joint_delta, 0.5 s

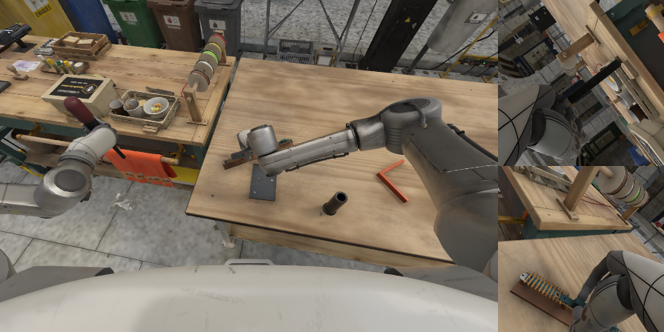R joints 64 33 -99 105 18 -61 93, 579 16 34, 0 0 -100, 94 35 0, 0, tips 18 39 122, 19 63 123, 7 48 69, -11 46 62. L joints 64 91 -122 129 -48 -76 49, 520 454 254, 70 71 -9, -70 71 12, 0, tips 23 -69 112, 22 -45 68, 6 -43 69, -11 -41 63. Torso joints 756. Base. Head 0 58. Camera 124 2 680, 53 0 -85, 0 -100 0

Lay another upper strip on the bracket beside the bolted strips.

R501501501503501498500505t499496500i499504500m499500509r500498507 L501502500502502503501500t501498498i500500499m500493496r499499499 B500500500
